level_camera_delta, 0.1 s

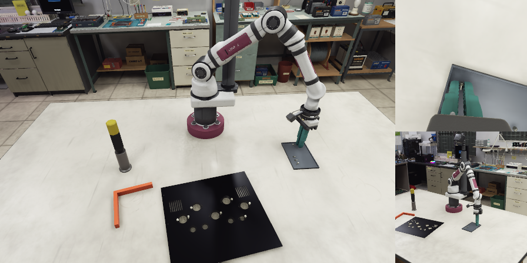R 397 660 739, 0 100 0, 24 0 -97, 6. Camera 675, -2 62 78, 100 3 0

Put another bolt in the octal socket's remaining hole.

R500493501500500500494
